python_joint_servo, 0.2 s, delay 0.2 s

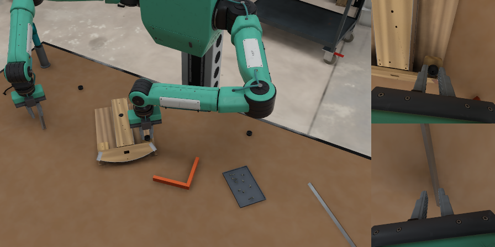R joints 102 49 -122 88 -81 67 -19, 636 -363 45, 0 0 -100, -80 60 0, 22. L joints 83 33 -92 106 -97 86 -66, 544 102 70, 0 0 -100, -65 76 0, 21. Torso joints 546. Base. Camera 1224 630 1034, -60 -33 -73, -47 88 0
right.servo_j([1.787, 0.862, -2.137, 1.542, -1.407, 1.178, -0.324])
right.gripper.move(0.022)
left.servo_j([1.453, 0.575, -1.598, 1.851, -1.692, 1.508, -1.145])
left.gripper.move(0.021)
torso.move(0.546)
base.move(0.000, 0.000, 0.000)

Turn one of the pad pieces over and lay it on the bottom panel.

left.servo_j([1.450, 0.574, -1.599, 1.851, -1.695, 1.507, -1.144])
left.gripper.move(0.016)
